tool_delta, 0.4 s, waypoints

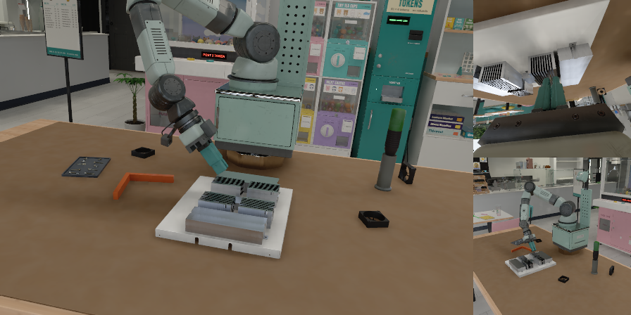R -17 340 895, 63 77 -13, 21 0 98, 6. Camera 428, 2 33 94, 100 -7 0

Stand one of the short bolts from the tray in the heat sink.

R504500505501500501497
